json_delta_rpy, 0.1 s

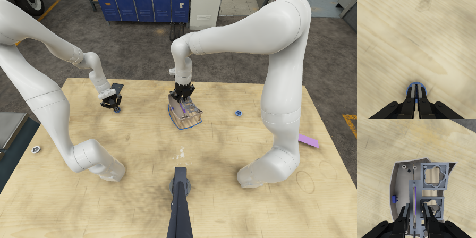R 425 8 155, 0 1 -100, 42 -91 -1, 26. L 429 413 39, -17 -12 -98, -58 81 0, 3. Camera -93 3 810, 51 2 -86, 5 -100 0

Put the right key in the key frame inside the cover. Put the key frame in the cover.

{"right": {"position": {"x": 0.1, "y": 0.3, "z": -2.1}, "grip": 0.17}, "left": {"grip": 0.00}}
